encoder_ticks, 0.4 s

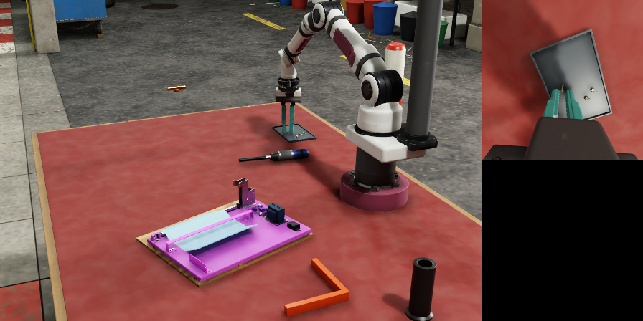R joints 88 58 73 -15 58 13, 18 -500 779, 0 1 -100, -90 45 0, 11. Camera 795 1218 1456, -31 -87 -38, -94 34 -2
3047,2708,2882,1873,2705,2198,11

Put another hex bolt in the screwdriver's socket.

3050,2700,2877,1868,2720,2190,11
